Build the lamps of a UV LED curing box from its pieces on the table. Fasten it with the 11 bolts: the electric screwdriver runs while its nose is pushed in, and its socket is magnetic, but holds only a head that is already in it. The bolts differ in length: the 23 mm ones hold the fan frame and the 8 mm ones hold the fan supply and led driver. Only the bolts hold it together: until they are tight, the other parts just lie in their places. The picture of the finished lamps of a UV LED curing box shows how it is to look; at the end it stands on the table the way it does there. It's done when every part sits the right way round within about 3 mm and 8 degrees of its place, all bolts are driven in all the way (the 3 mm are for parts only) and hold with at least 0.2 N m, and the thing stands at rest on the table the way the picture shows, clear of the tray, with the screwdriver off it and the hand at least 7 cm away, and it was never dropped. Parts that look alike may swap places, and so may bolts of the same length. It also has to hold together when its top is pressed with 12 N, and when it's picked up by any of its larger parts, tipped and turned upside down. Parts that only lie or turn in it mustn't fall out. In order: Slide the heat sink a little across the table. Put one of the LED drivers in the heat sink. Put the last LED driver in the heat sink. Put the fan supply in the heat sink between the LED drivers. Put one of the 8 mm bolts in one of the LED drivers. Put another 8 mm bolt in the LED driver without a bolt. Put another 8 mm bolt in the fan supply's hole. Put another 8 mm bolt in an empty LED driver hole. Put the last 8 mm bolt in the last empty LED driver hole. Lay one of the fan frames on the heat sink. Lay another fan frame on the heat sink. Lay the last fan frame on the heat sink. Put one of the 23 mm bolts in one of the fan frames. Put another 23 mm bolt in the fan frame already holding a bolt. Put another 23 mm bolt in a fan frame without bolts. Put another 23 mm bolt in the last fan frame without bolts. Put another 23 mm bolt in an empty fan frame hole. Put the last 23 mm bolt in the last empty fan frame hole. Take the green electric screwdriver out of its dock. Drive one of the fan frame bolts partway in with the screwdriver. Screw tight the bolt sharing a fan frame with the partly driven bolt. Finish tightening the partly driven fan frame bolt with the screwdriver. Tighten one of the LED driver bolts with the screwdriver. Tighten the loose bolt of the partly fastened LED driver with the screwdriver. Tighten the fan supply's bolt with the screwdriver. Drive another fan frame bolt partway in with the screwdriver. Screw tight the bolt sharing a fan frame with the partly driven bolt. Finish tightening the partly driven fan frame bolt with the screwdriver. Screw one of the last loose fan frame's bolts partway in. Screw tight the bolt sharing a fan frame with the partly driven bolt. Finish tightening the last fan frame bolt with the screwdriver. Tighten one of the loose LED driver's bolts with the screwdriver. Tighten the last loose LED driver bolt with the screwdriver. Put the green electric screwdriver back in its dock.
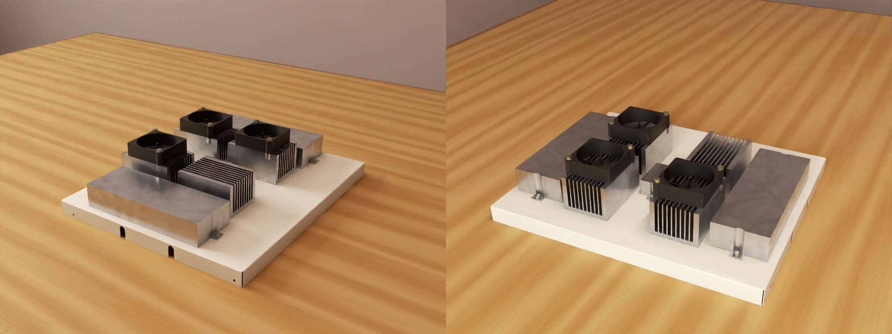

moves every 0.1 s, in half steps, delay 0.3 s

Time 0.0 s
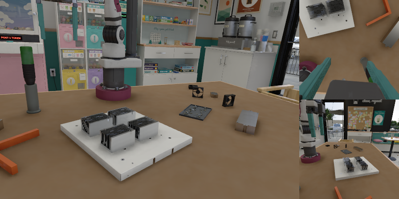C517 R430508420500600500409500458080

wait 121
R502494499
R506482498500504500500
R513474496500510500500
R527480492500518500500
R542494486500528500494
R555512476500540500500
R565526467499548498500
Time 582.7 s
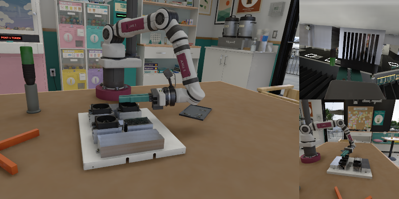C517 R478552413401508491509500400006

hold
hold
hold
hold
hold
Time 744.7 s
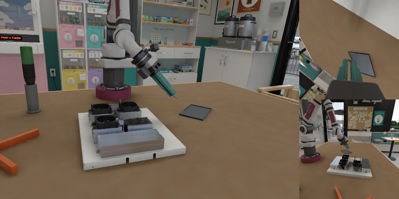C517 R522549426568573497451549572006

R425478440460442526500
R425480442462440526500
R426482444463440525500
R424486445463440525500
R419490444463440525500
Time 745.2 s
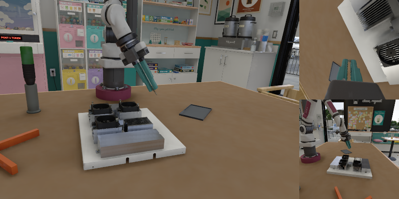C517 R504542411550586495416550519006

R415496443465440524500
R413504444467442524500
R418512445469446523500
R426522451473454522500
R437530460476462519500
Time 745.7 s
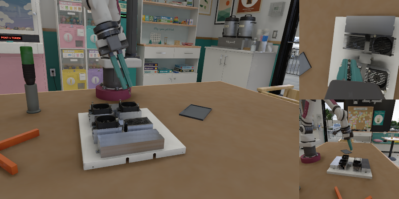C517 R483539396536593490414529459006

R454536471483474513500
R472540483490484509500
R486534494495492505500
R493526498
hold
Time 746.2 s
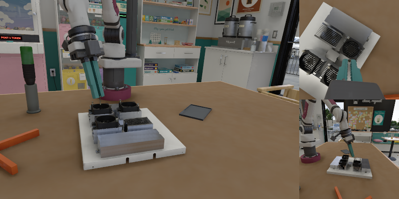C517 R466544385526595481433504426006

R500506500
hold
hold
hold
hold
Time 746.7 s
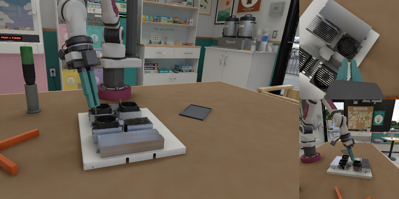C517 R464550384525595480436501424006

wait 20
R500502500
hold
R500504500
hold
hold
R500502500
hold
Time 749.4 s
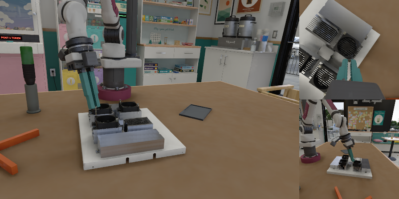C517 R464550384525595480436501423006

R501502498
R501504498
hold
R501504502
R501504502
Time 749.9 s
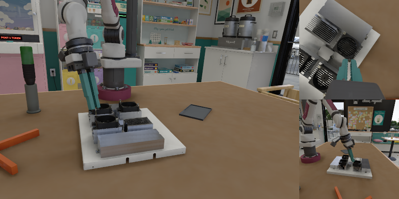C517 R464551383525595480436501423006

R501504502
hold
R500504500
R500506500
R500508500
